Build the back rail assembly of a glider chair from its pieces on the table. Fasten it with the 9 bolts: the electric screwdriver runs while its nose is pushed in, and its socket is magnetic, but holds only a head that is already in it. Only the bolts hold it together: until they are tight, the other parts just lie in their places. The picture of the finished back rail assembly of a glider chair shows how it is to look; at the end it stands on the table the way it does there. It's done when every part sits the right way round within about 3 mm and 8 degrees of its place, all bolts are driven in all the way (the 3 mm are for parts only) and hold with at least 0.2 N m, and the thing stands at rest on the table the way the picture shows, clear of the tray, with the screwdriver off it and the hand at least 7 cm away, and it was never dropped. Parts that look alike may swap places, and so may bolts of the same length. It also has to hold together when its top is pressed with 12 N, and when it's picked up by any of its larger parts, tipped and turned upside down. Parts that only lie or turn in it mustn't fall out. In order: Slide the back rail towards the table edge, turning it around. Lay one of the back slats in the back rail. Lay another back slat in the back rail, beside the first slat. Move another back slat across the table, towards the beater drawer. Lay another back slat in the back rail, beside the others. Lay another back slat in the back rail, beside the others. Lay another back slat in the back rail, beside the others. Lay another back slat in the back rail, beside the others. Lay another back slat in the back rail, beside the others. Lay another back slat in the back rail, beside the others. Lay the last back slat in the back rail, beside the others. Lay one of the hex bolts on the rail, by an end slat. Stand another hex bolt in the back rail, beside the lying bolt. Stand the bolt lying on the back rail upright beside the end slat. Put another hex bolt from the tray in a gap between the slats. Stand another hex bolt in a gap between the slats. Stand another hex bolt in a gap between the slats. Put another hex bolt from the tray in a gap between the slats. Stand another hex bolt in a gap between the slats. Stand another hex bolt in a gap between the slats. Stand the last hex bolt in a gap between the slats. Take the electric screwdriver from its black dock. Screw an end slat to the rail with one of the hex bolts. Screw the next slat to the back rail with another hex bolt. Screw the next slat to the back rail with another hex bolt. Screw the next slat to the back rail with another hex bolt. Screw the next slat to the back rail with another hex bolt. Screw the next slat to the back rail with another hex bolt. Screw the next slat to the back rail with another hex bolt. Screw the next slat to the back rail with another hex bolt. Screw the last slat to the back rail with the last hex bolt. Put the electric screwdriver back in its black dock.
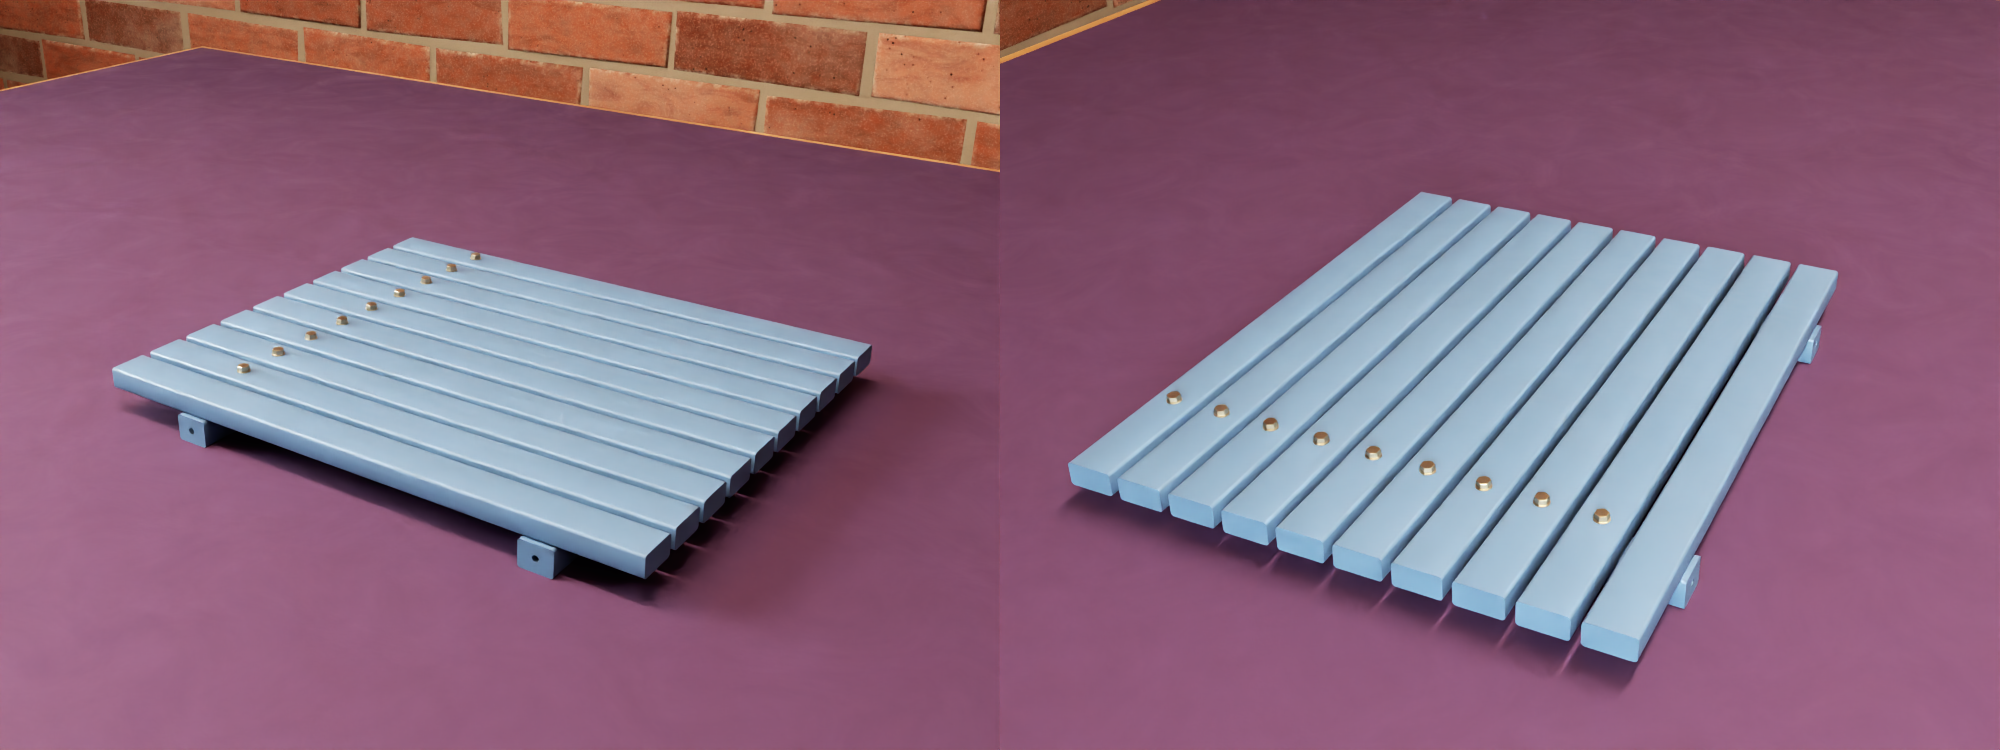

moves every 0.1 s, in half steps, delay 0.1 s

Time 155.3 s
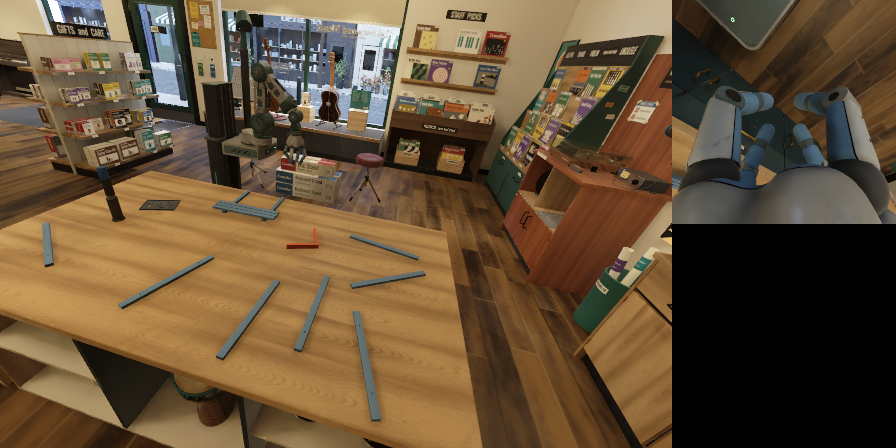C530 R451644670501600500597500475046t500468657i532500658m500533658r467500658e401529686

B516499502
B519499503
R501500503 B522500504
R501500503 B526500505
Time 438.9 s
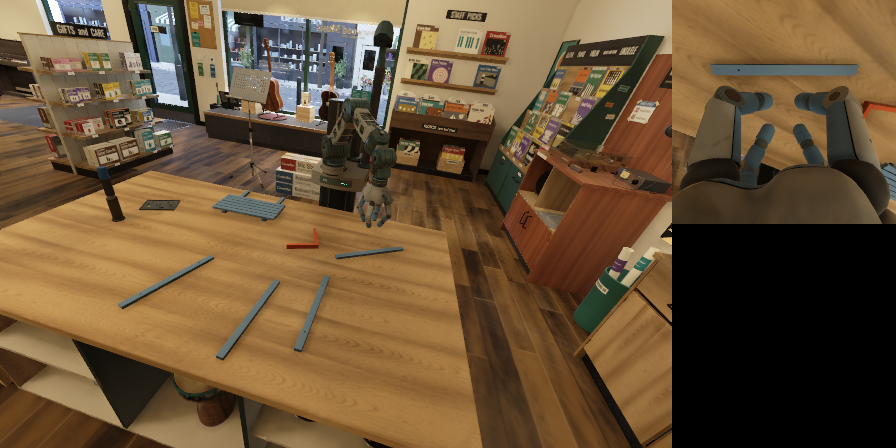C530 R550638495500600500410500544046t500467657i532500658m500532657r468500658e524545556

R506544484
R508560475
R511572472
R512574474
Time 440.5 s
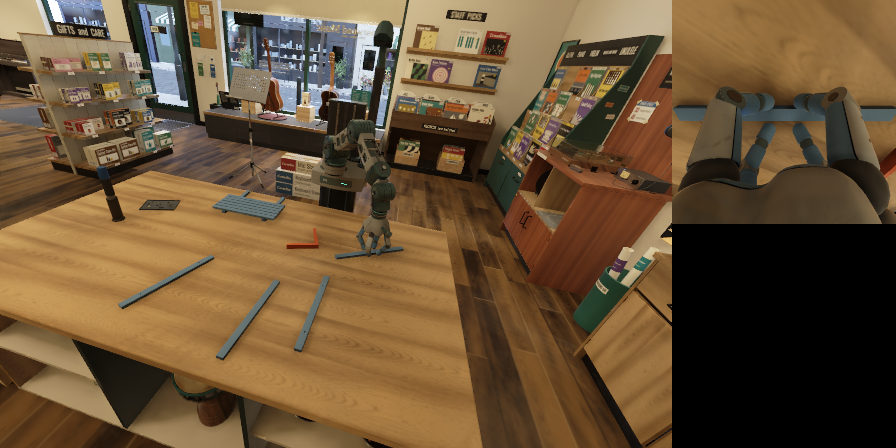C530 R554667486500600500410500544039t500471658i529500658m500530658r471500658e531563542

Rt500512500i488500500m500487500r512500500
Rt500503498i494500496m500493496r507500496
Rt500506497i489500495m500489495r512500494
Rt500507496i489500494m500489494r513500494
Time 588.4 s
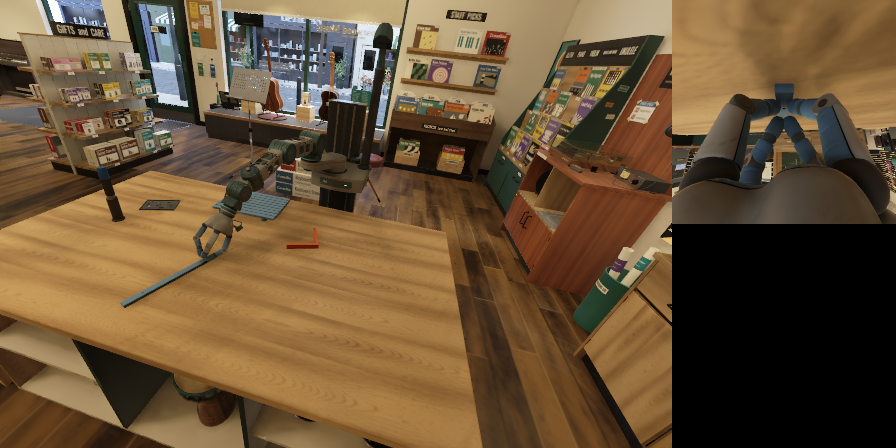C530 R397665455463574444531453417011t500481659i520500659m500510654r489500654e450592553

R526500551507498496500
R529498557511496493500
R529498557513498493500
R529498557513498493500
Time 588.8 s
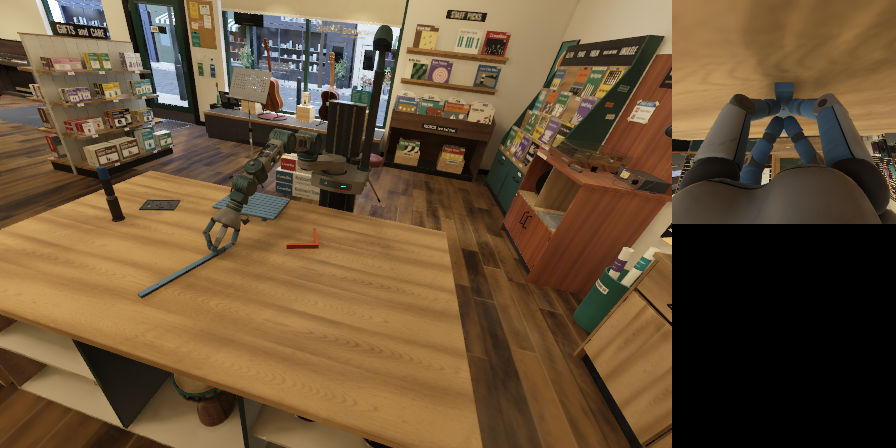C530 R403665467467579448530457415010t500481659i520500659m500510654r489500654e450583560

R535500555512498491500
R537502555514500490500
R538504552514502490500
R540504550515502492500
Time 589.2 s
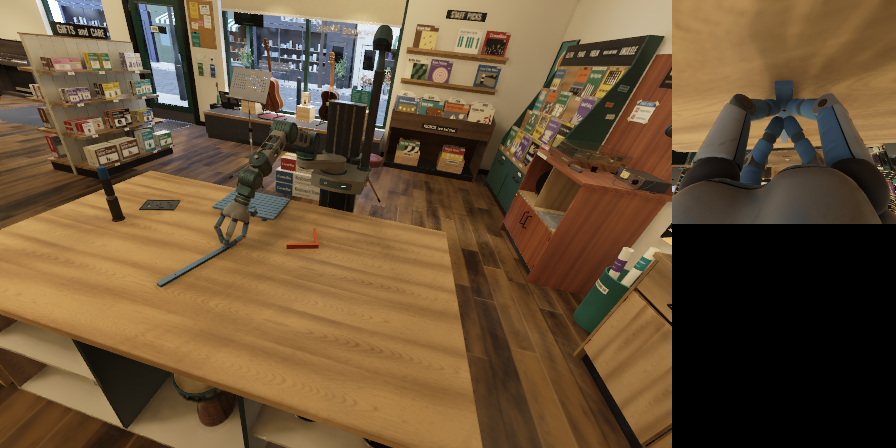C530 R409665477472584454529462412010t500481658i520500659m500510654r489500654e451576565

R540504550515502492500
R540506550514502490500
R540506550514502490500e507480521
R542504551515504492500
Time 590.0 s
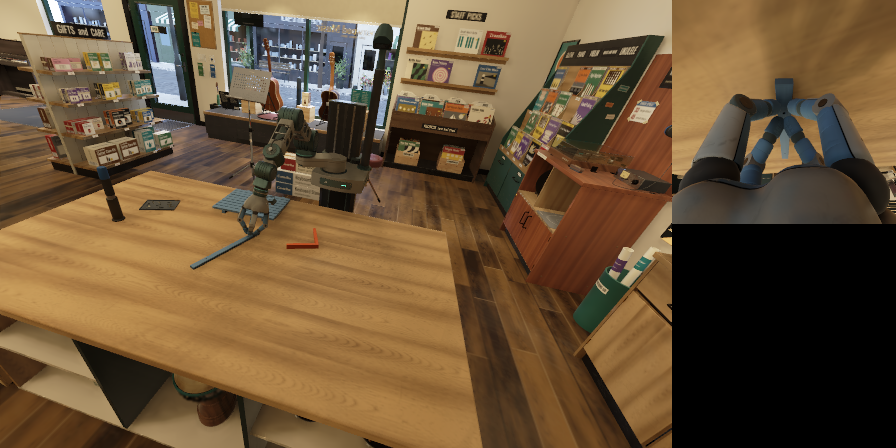C530 R427665499479593470521474406010t500481658i520500659m500510654r489500654e456564574

R551506545504506499500
R549506545502506500500
R548504543502506500500
R545506540
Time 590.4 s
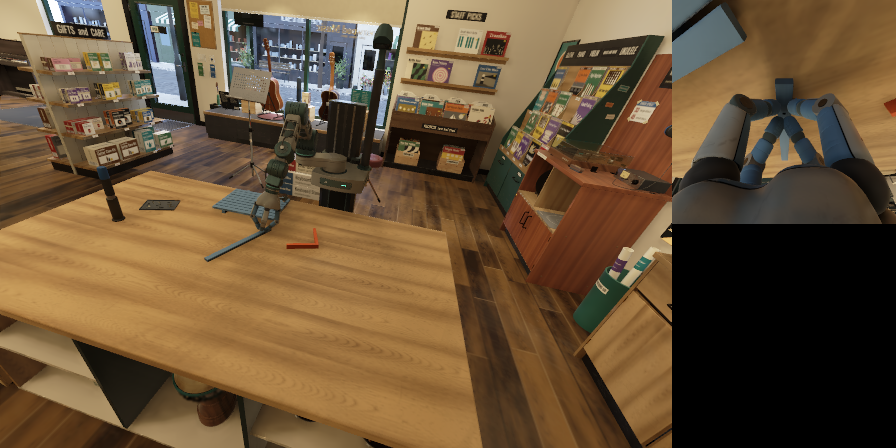C530 R438665510478594472516475404010t500481658i520500658m500510654r489500654e463557580

R537506530502504500500e517492518
R528506520
R518508514501502498500
R510508506t500510495i485500493m500497498r503500498
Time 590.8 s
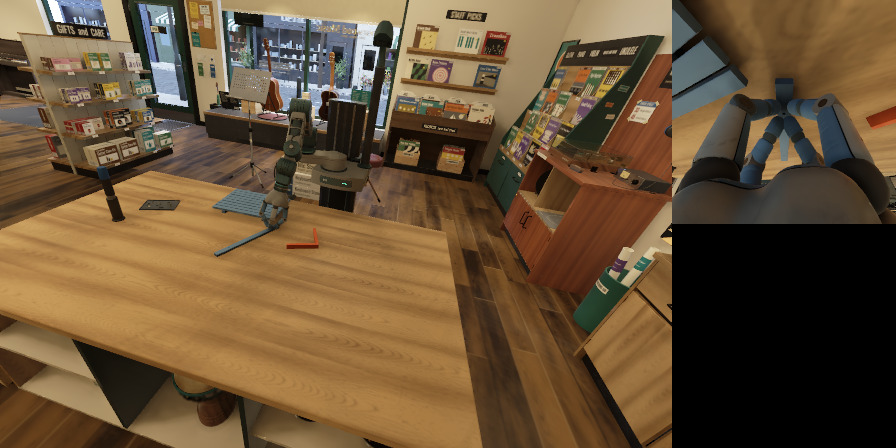C530 R444666515478594473513475404010t500481658i520500658m500510654r489500654e466555583

Rt500502497i494500496m500505501r495500501
Rt500492499i507500499m500517503r484500503
Rt500487499i512500499m500521503r480500503
R502504500500500500500t500487500i515500500
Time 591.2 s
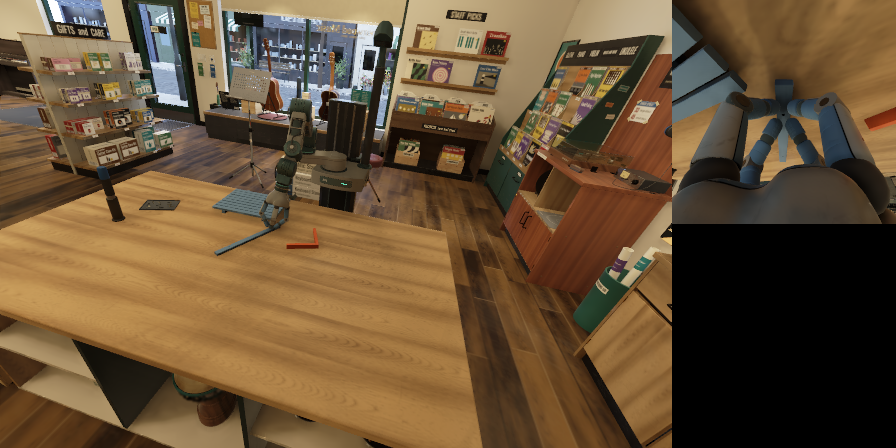C530 R445666515479594474513476404030t500474657i524500657m500523656r476500656e466555583

Rt500491500i513500500m500509501r491500501
Rt500497501i505500501
Rt500500501i500500501
Ri498500500
R500500500t500501500i498500500
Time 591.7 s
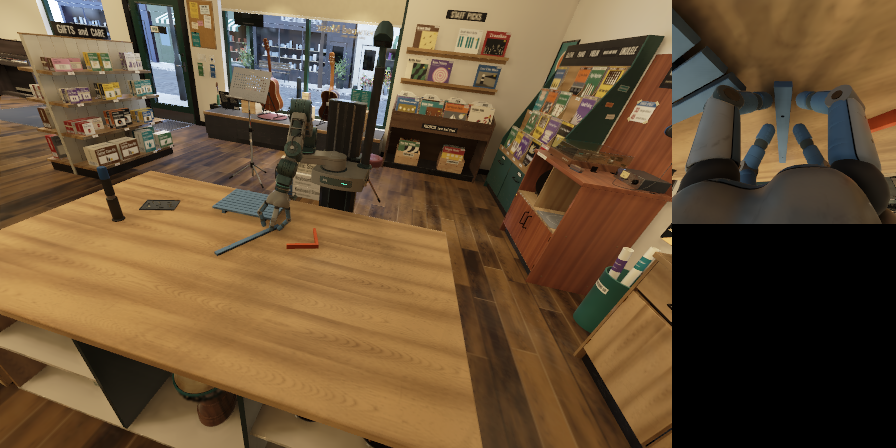C530 R445666515478594473513476404047t500466658i534500658m500532657r468500657e466555583

hold
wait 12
R500496500
R500490498
R500478498
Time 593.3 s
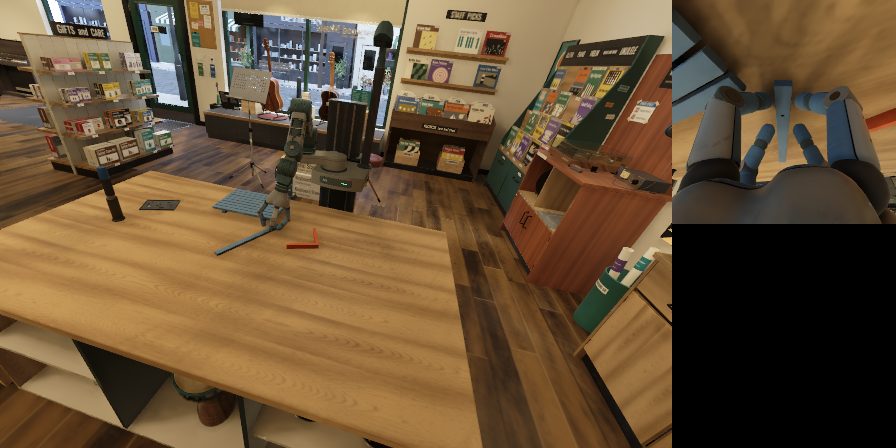C530 R445666515478594473513476404046t500467658i533500658m500532657r468500657e466555583

R500462498
R498452499500502500500
R495448497501510496500
R488452493500520492500
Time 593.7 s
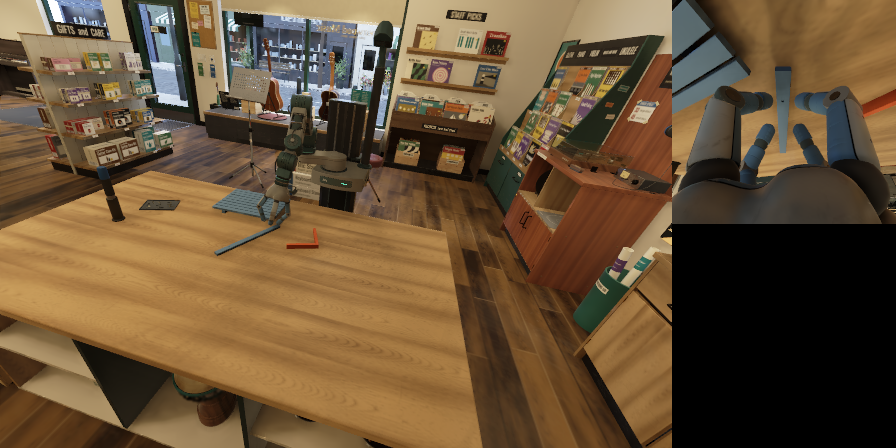C530 R445658515478594474512476404046t500467658i532500658m500532657r468500657e466551586

R480462487498534486500
R473472482500544484500
R470478479501552481500
R470480479499556482500
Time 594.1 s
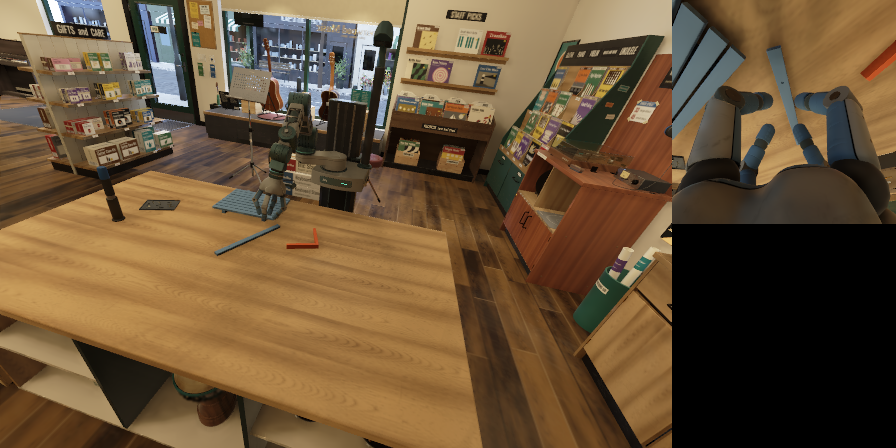C530 R439649511483596480478476406046t500467658i532500658m500532657r468500657e463550585

R468480479499556482500
R468482479501556481500
R467484477504556483500e477524473
R468482479504556484500
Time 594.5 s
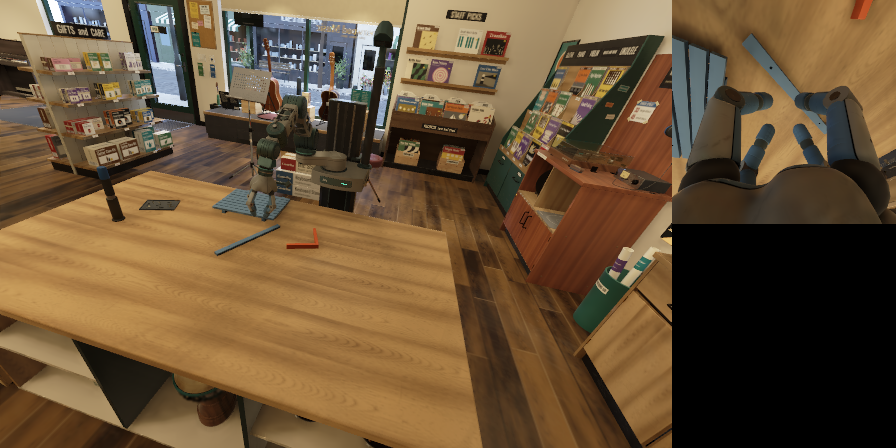C530 R433646507489599487438483424046t500467658i532500658m500532657r468500657e458553579

R468482481503558487500
R468482479505558486500
R467484477505556488500
R466484480506556490500
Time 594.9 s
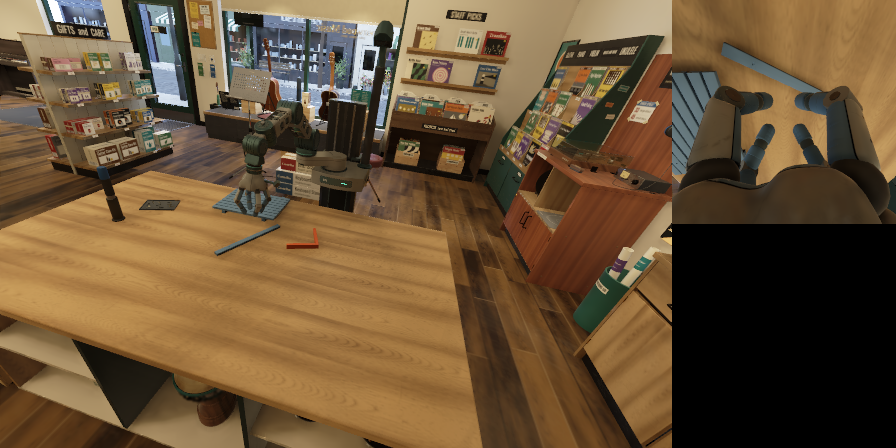C530 R426642503495600494410493456046t500467658i532500658m500532657r468500657e454558572

R468484481506554490500
R475486482506546492500
R482490486505532495500
R490494492503518497500
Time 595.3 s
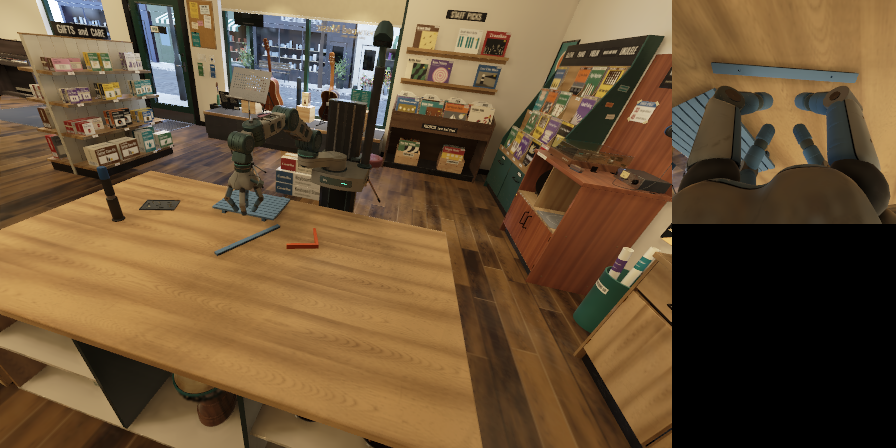C530 R421639499500600499401500488046t500467658i532500658m500532657r468500657e450563564

R495496497502508500500
R500500500
hold
hold
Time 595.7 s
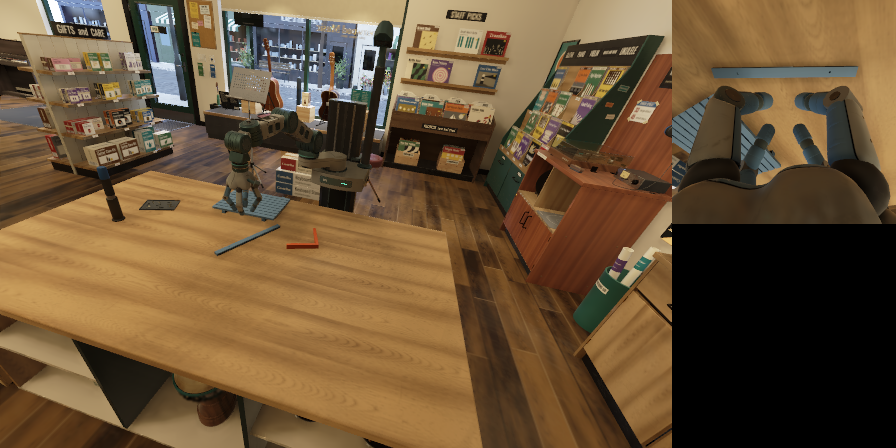C530 R420638499500600500400500492046t500467658i532500658m500532657r468500657e450564563

hold
hold
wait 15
R498502500t500491500i509500500m500510500r491500500
R498508500t500479500i521500500m500522500r479500500
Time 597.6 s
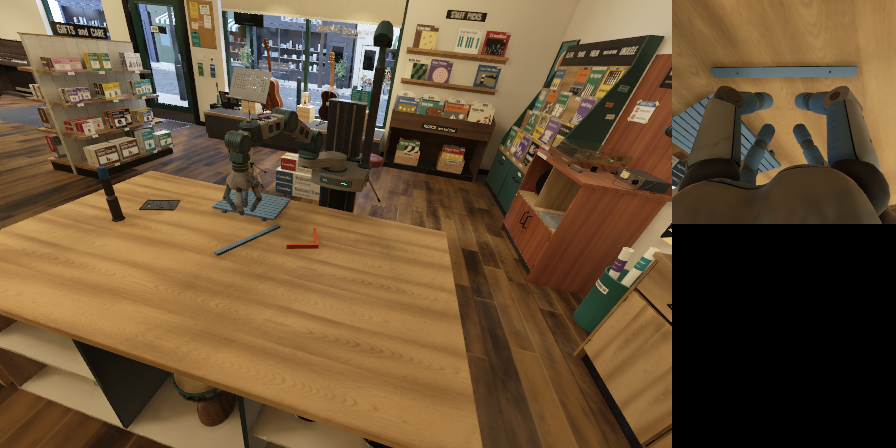C530 R420638499500600500400500492047t500467658i533500658m500533657r467500657e450564563

R496518501t500472500i532500500m500531500r469500500
R493530506t500465500i537500500m500536500r463500500
R492538508t500463499i539500499m500538499r461500499
R489542507t500474500i526500500m500526500r473500500e489518505
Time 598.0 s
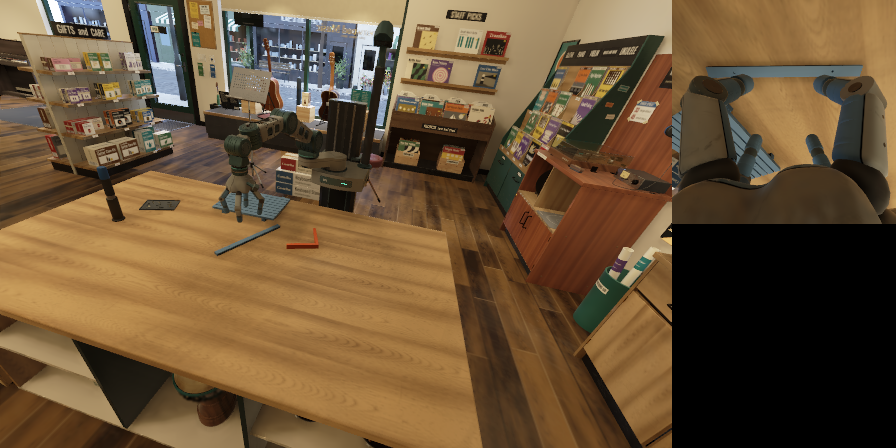C530 R419644500500600500400500492132t500423659i575500659m500574658r426500658e449565564

R491546506i517500499m500516500r484500500
R490546509t500493499i509500499m500510499r491500499
R492546508498498500500t500496499
R490546509
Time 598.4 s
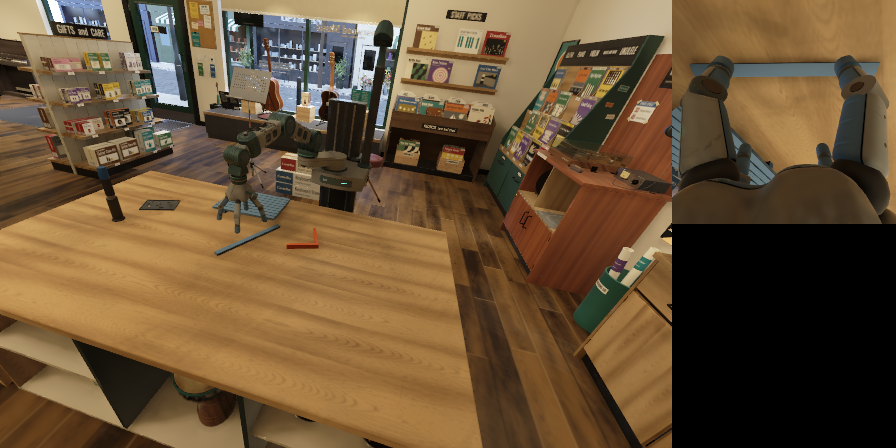C530 R417653501500600500400500492161t500408658i592500658m500592658r409500658e447569564

R492544508m500501500
R493542506r499500500
R497538503
R498532500
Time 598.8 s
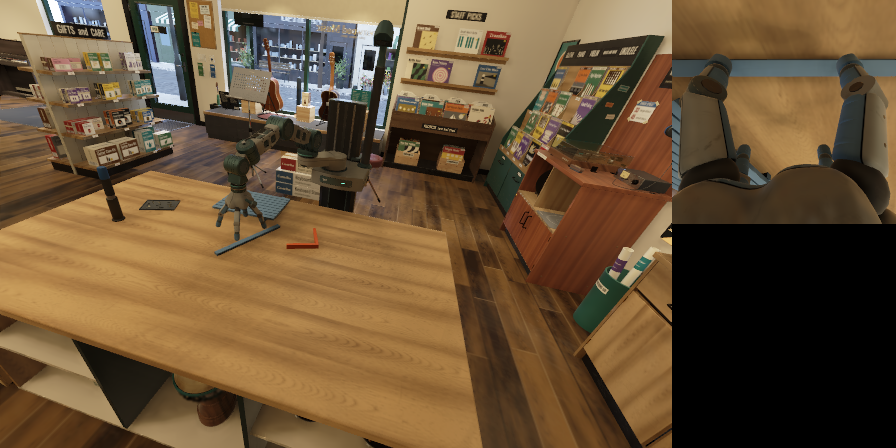C530 R415663503500600500400500491161t500407657i594500657m500594657r406500657e445573563

R500524500
R500516500
R500510502
hold
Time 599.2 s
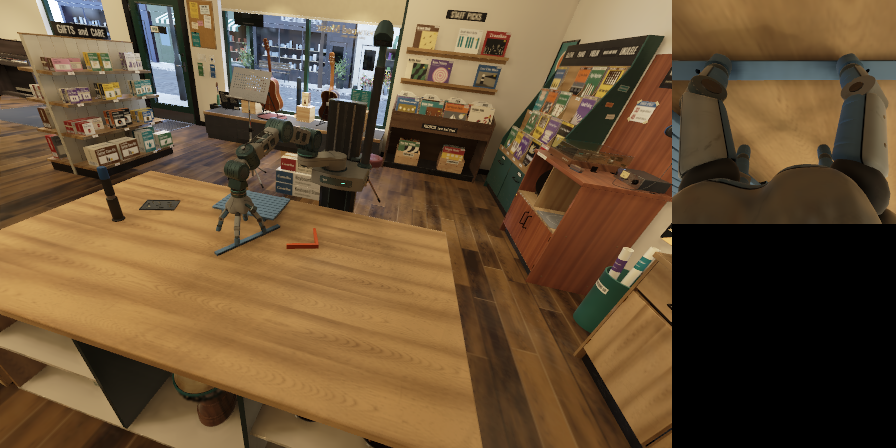C530 R415667503500600499400500491161t500406657i594500657m500593657r406500657e445574563

hold
hold
R500504500
hold
hold
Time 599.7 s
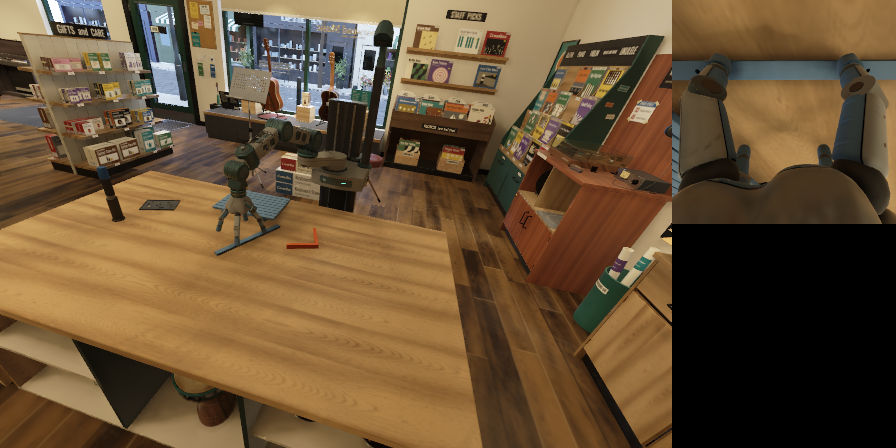C530 R415667503500600499400500491161t500406657i594500657m500594657r406500657e445575563

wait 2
Ri499500501
R500506502t500501501
R500508502
R506510499t500501501
R514516490
R521520484
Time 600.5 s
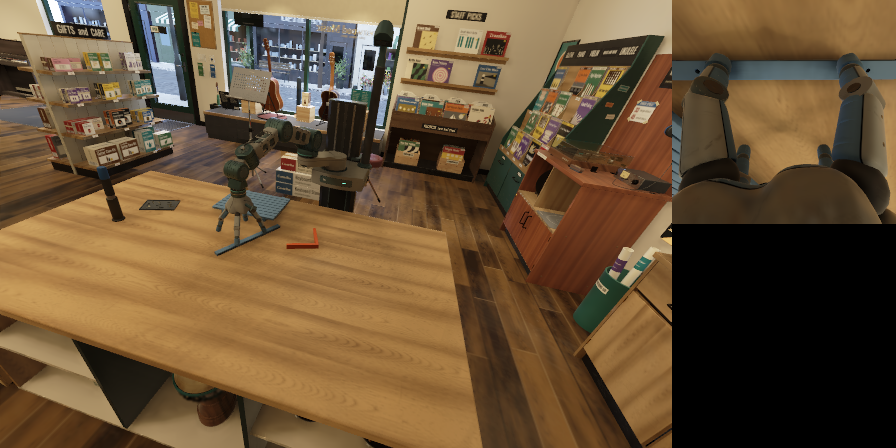C530 R415667503501600499400501491161t500406658i594500658m500594657r406500657e445575563

R526522481i498500500
R527516483
R526498481
R540488471t500502500r502500501e525506483
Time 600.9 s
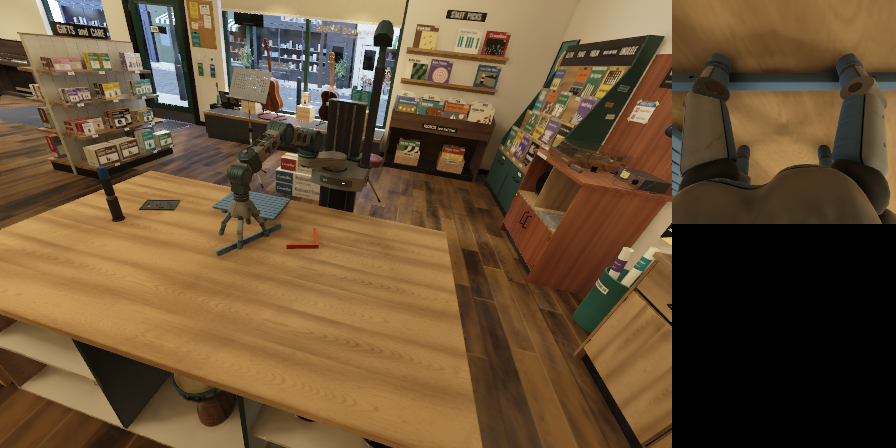C530 R420669499500600499400500491161t500407658i593500658m500595657r405500657e448576559

R550476460t500501500i501500500
R553468457500492500500t500499499
R549464457500478500500
R542472462500468500500
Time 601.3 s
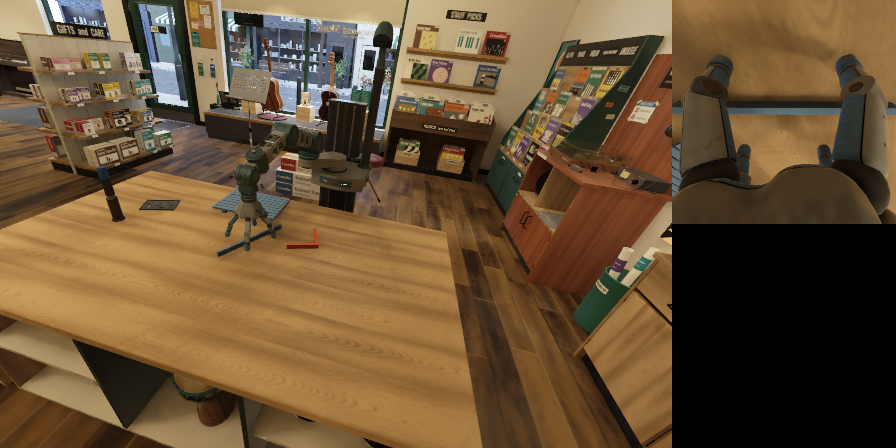C530 R429665492500600500401500489161t500408658i593500658m500594657r407500658e453576556

R539484467500464500500
R534494473500464500500
R530500474500466500500
R526506479500466500500
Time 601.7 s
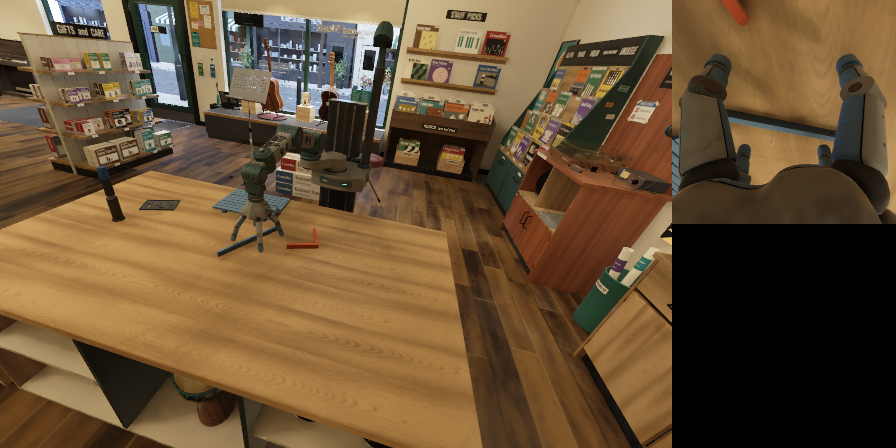C530 R438661485500600500407500464161t500406657i593500658m500594657r407500658e458577551

R518510483500466500500
R514512488500466500500
R511514493500464500500
R507514494500464500500
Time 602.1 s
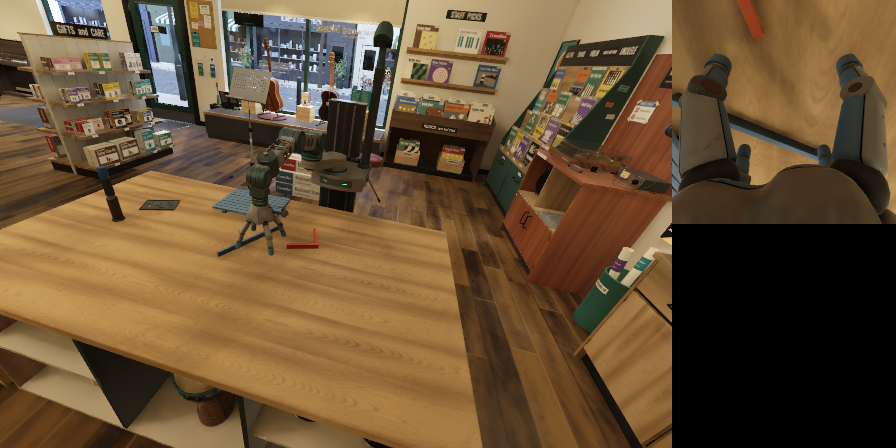C530 R442663481500600500421500439161t500406657i593500658m500594657r407500658e462581548

R503512497500466500500
R504508499500474500500
R507504496e504510499
R510502491
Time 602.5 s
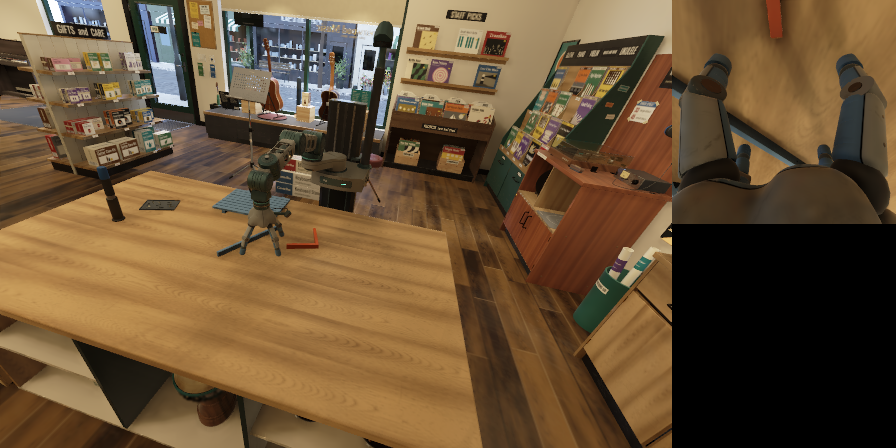C530 R443665480500600500435500424161t500406657i593500658m500594657r407500658e462582547

R512500489
R512498491
R513500493
R512498491
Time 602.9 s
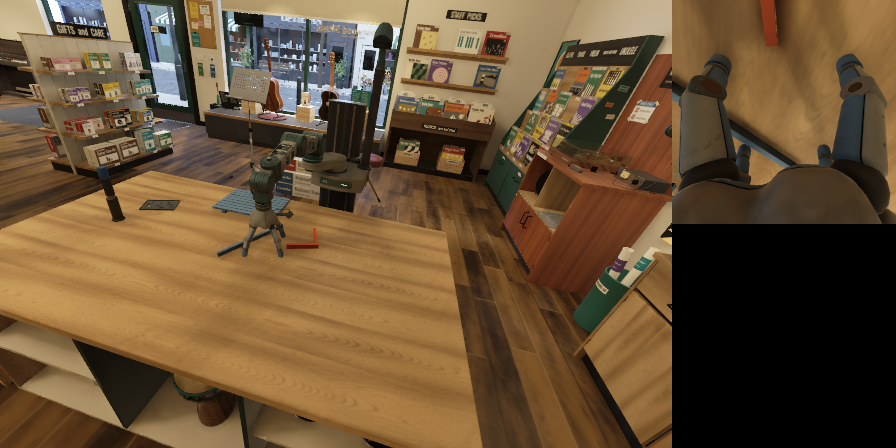C530 R446665478500600500436500423161t500406657i593500658m500594657r407500658e464584546

R510498491
R508496492
R507494494
R505486495
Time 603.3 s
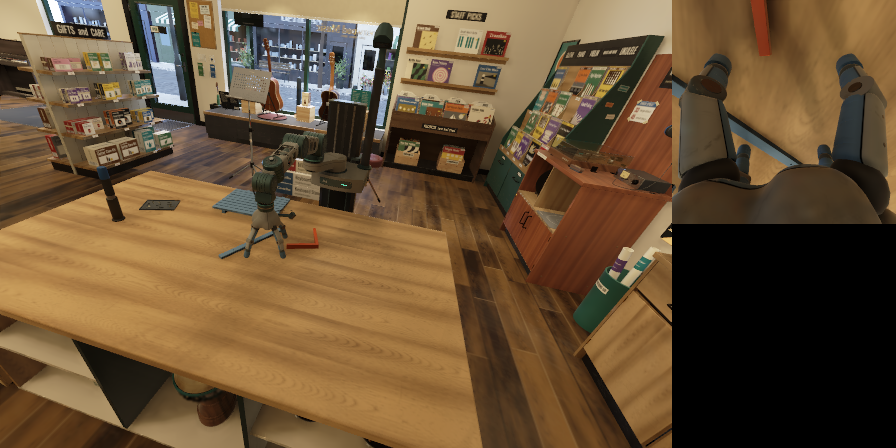C530 R448665476500600500436500423161t500406657i593500658m500594657r407500658e465585545

R501474498
R498470500500490500500t500513500i488500500m500488500r512500500
R493478506500476500500
R489484507500466500500t500511500i489500500m500489500r511500500
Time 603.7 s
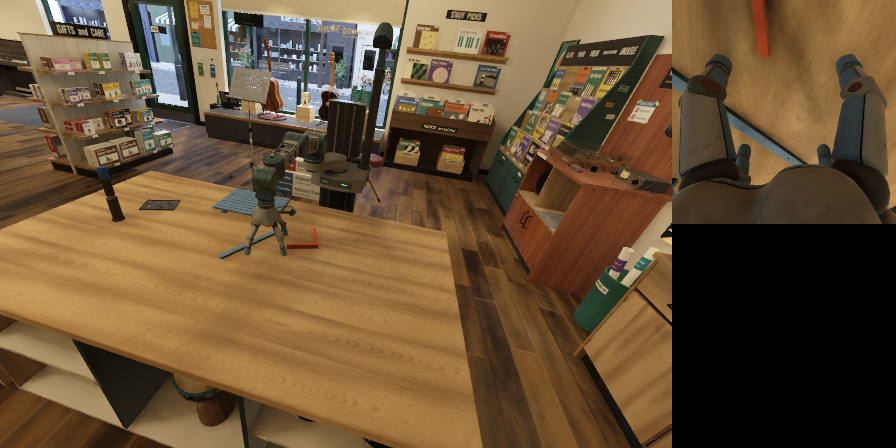C530 R448661476500600500438500421161t500410658i591500658m500591658r410500658e466583545

R490488509500462500500t500511499i490500499m500489499r510500499
R490488509500460500500t500512500i490500500m500489500r510500500
R488486511500462500500t500512500i490500500m500489500r510500500
R490486511500462500500t500513500i489500500m500488500r511500500
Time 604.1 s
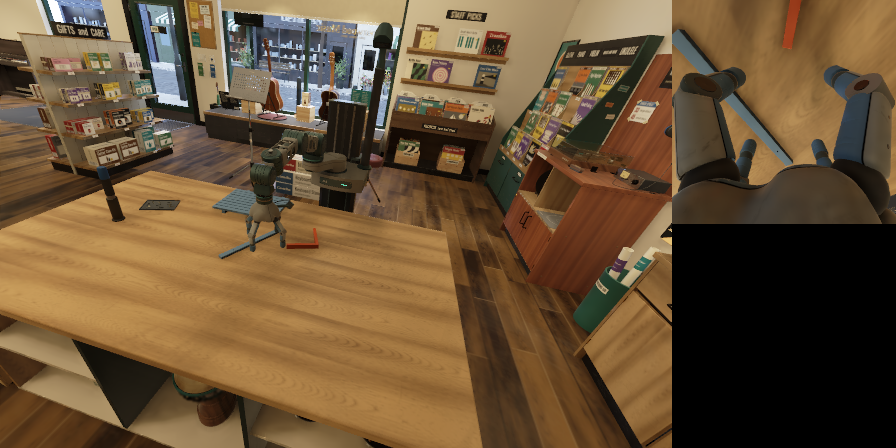C530 R446657478500600500465500406126t500429657i574500658m500574658r426500658e464580547

R490486509500462500500t500512500i489500500m500488500r511500500
R490488509500462500500t500512500i489500500m500489500r511500500e490500509
R492488508500462500500t500512500i489500500m500488500r511500500
R491490506500462500500t500512500i489500500m500488500r511500500
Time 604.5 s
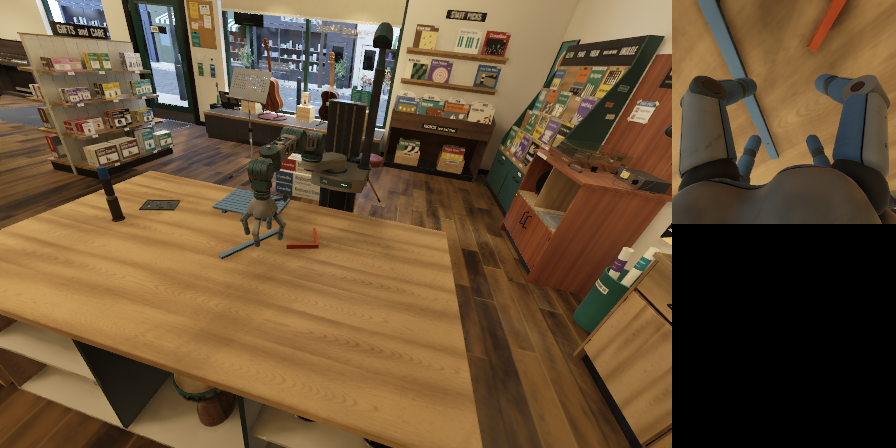C530 R444655480500600500490500401100t500443657i563500658m500562658r437500658e462579549

R493492506500462502500t500512500i489500500m500488500r511500500
R495494503500462502500t500512500i488500500m500488500r512500500
R497494503500462500500t500512500i488500500m500488500r512500500
R497494503500462500500t500505500i487500500m500487500r513500500
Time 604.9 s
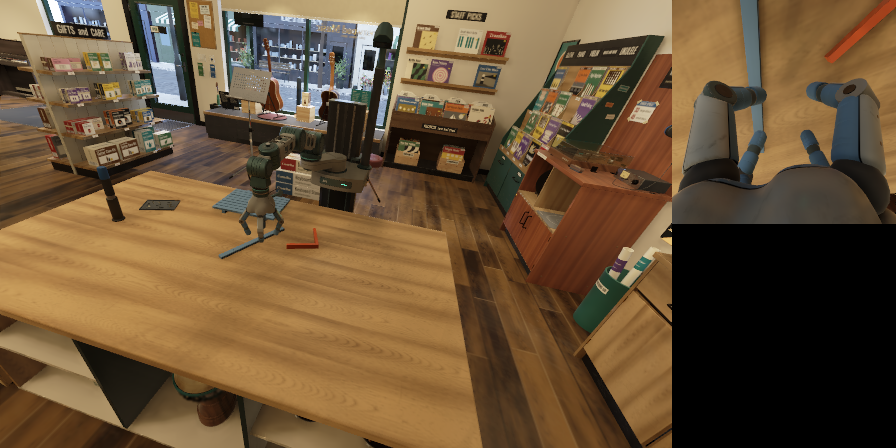C530 R442653481500600500522500402067t500460657i548500658m500546658r452500658e461579550

R497496503500464500500t500505500i487500500m500488500r513500500
R499498502500458500500t500504499i494500498m500495498r506500498
R498500500500446500500t500513497i486500495m500487495r514500495
R500500500500438500500t500517494i478500491m500478491r522500491e498512500
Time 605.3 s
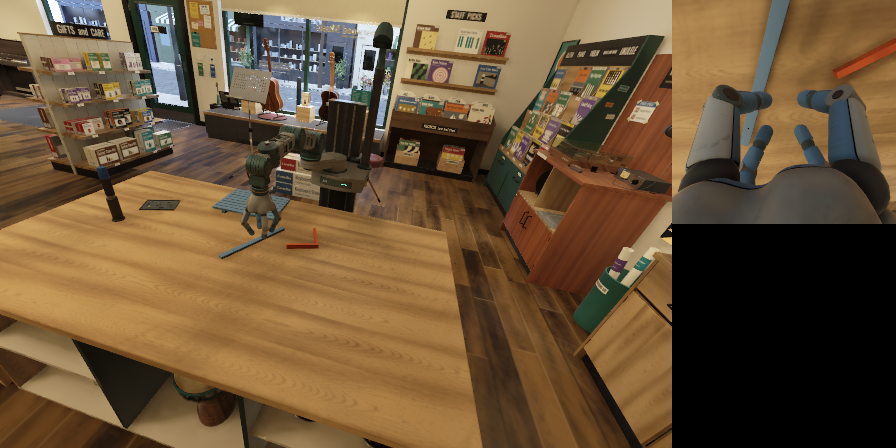C530 R442652481500600500551500414047t500468657i535500657m500534657r465500657e461578550

R500500500500436500500t500513495
R500500500500436500500t500491503i507500504m500508504r493500504
R500500500500436500500
R500502502500436502500
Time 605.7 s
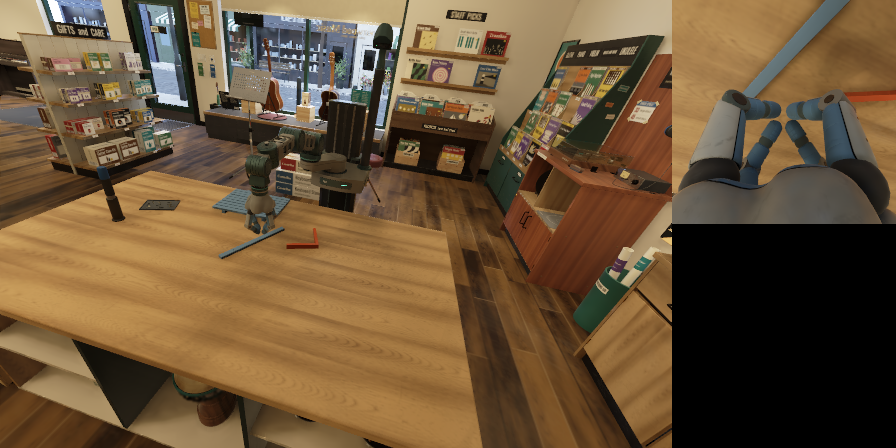C530 R442652481500600500585500447029t500475655i523500654m500522654r477500654e460580551

R500500500500436502500
R500498500500436500500
R500500500500436500500
R500500500500450500500
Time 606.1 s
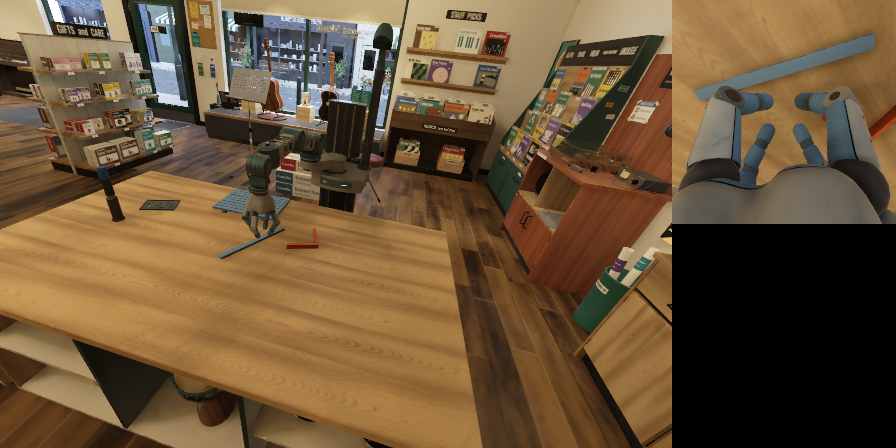C530 R442652481500600500599500487045t500468657i532500658m500532657r468500658e461580551

R500500500500476500500
R500500500500494500500
hold
hold
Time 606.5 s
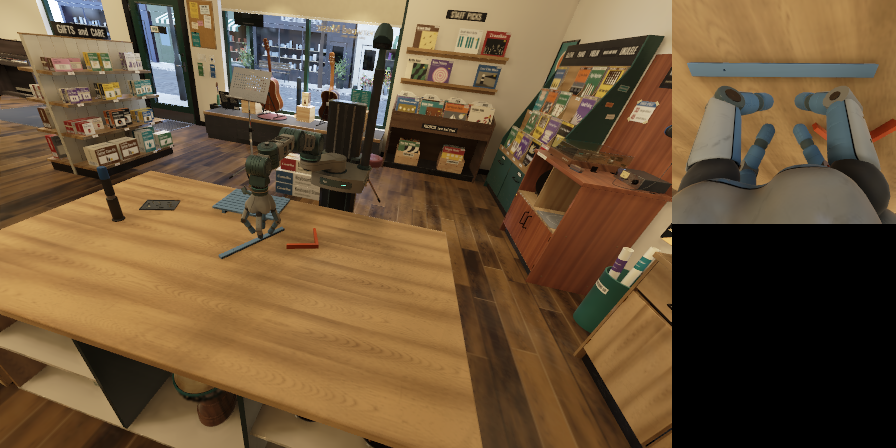C530 R442652481500600500600500510046t500468657i533500658m500532657r468500658e460580551

hold
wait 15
R493506506
R485516514
R471530524
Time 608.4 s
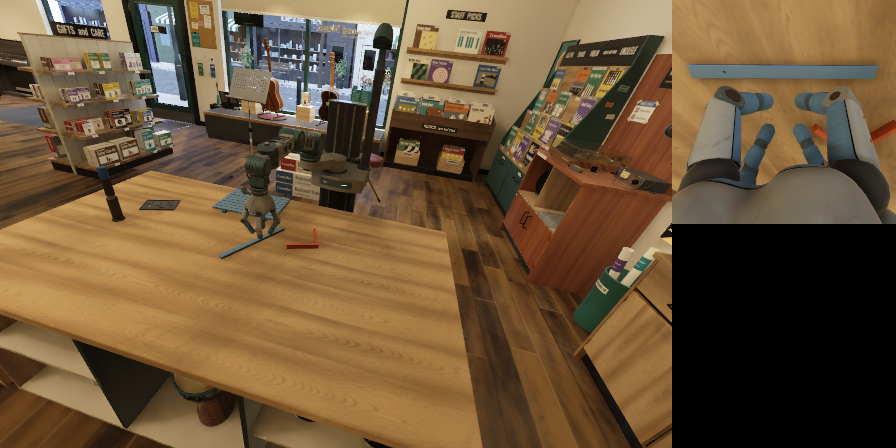C530 R441653482500600500600500509046t500468657i533500658m500532657r468500658e460580551

R462540528
R464544528
R472540522
R485534514
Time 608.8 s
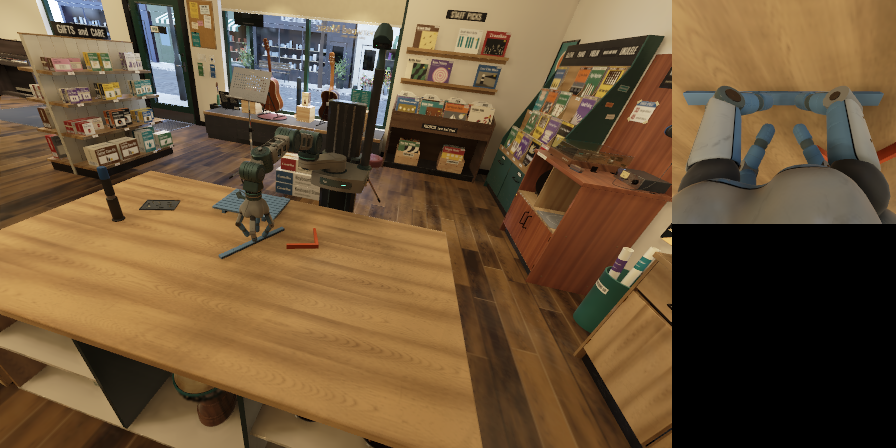C530 R433662488500600500600500509046t500468657i533500658m500532657r468500658e455582555

R493528506
R499520502
R500514500500502500500
hold
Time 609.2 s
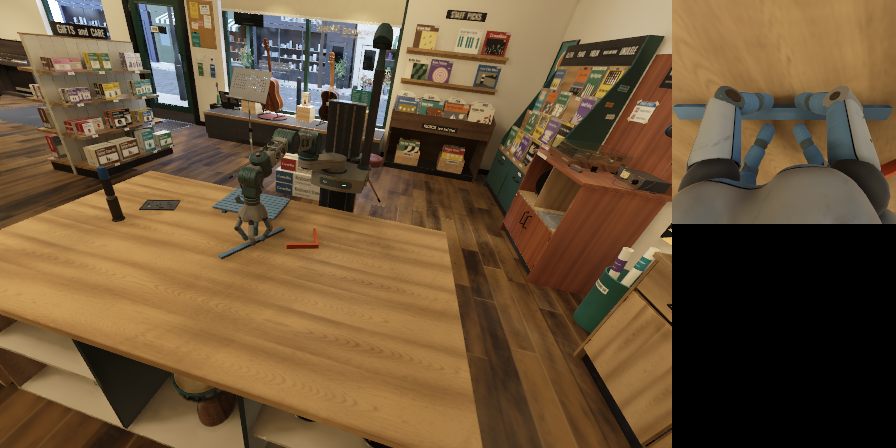C530 R432667489500600500600500509046t500468657i533500658m500532657r468500658e454584555

hold
hold
Rt500512500i488500500m500488500r512500500
hold
Rt500512500i487500500m500488500r513500500
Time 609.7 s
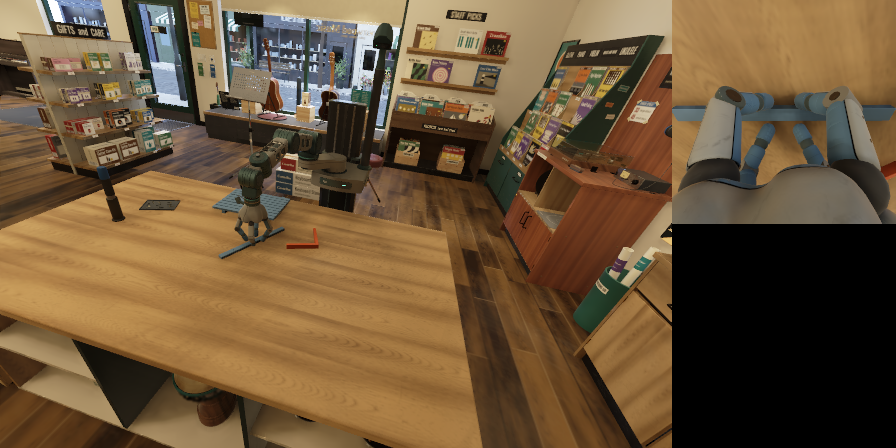C530 R432667489500600500600500509034t500474658i527500658m500527658r473500658e454584555

Rt500501499i497500499m500498499r503500499
Rt500506497i490500496m500491496r510500495
Rt500507497i489500495m500489495r512500495
Rt500508497i489500495m500489495r512500495
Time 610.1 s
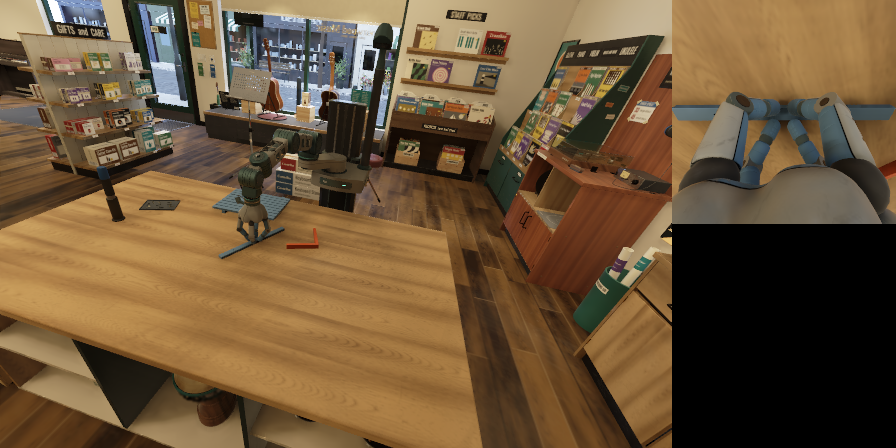C530 R432667489500600500600500509021t500480657i520500657m500520657r479500658e454584555

Rt500509497i488500495m500487495r513500495
Ri487500494m500486494r514500493
Rt500510496i485500493m500485493r516500493
Rt500511495i484500492m500484492r517500492
Rt500512494i483500491m500483491r518500491
Ri482500491m500482491r519500490
Rt500513493i481500490m500480490r520500489
Rt500514493i480500489m500479489r522500488
Rt500515493i478500489m500478489r523500488
Rt500516492i477500487m500477487r524500487
Ri476500487m500476487r525500486
Rt500517491i475500486m500475486r526500485
Rt500518491i474500485m500474485r527500484
Rt500519490i473500484m500473484r528500483
Ri472500483m500472483r529500483
Rt500520489i471500482m500471482r530500481
Rt500521488i470500481m500470481r531500480
Ri469500481m500469481r532500480
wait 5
R500500500
R500490500
R500476500
